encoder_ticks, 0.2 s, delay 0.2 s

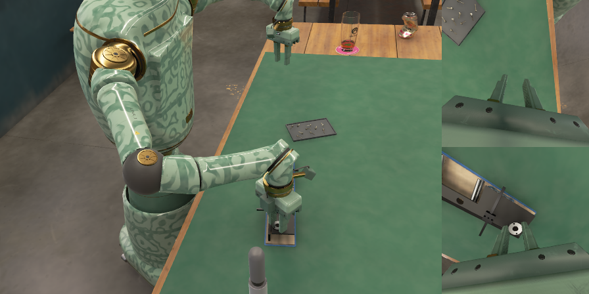R joints 75 57 -82 94 104 -95 14, 498 -334 50, -1 0 -100, 80 -60 0, 27. L joints 74 72 -66 124 121 -115 148, 403 328 162, 0 0 -100, -87 50 0, 33. Torso joints 280. Base. Camera 616 -1026 856, -26 74 -62, 96 27 -9
2904,2691,1119,3123,3233,968,2203,27,2893,2867,1292,3457,3424,744,3733,33,280,0,0,2048

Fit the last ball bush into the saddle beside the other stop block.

2899,2688,1120,3116,3228,974,2197,17,2893,2866,1292,3456,3425,743,3733,33,280,0,0,2048
